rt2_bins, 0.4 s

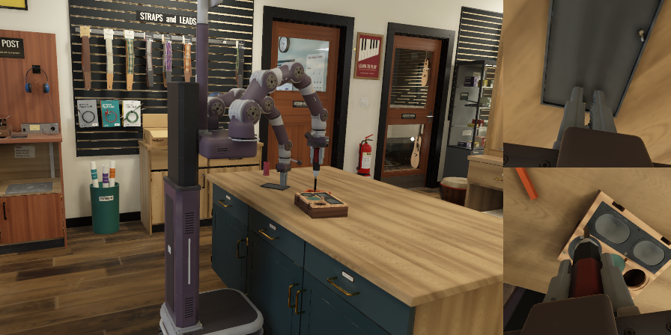R 502 -91 219, 0 0 -100, 53 -85 0, 31. L 521 249 27, 0 0 -100, 81 59 0, 11. Base. Camera -626 -1690 554, 43 88 -19, 90 -43 3

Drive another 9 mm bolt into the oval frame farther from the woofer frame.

0 126 127 127 128 128 128 255 127 128 126 128 128 128 226 128 128 128
